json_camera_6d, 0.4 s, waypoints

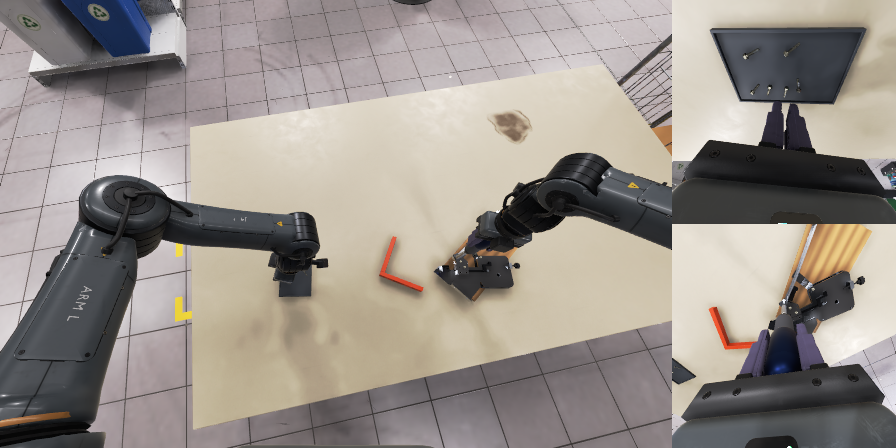R 362 46 691, 1 36 93, 97 24 -10, 35. L -157 132 814, -31 29 91, -18 92 -36, 9. Base. Head 0 69. Camera 851, 0 -36 -93
{"right": {"position": [0.362, 0.046, 0.691], "rotation": [0.259, -0.903, 0.342, 0.966, 0.239, -0.100], "gripper": 0.035}, "left": {"position": [-0.157, 0.132, 0.814], "rotation": [0.935, 0.269, 0.230, -0.177, 0.917, -0.356], "gripper": 0.009}, "base": [0.000, 0.000, 0.000], "head": [0.001, 1.201]}

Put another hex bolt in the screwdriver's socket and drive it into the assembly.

{"right": {"position": [0.361, 0.046, 0.692], "rotation": [0.258, -0.905, 0.339, 0.966, 0.239, -0.099], "gripper": 0.000}, "left": {"position": [-0.157, 0.136, 0.826], "rotation": [0.937, 0.260, 0.234, -0.165, 0.919, -0.359], "gripper": 0.009}, "base": [0.000, 0.000, 0.000], "head": [0.002, 1.201]}
